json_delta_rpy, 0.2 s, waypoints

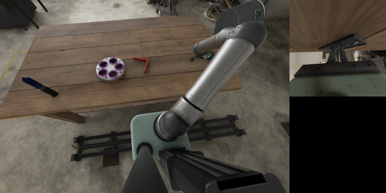R 575 -464 24, 30 -73 -61, 92 38 0, 13. Base. Camera -9 142 631, 40 -5 -91, -13 -99 0

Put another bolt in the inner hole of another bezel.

{"arm": {"position": {"x": 0.6, "y": -0.5, "z": -5.3}, "rotation": {"roll": -0.1, "pitch": -0.1, "yaw": 0.0}}}
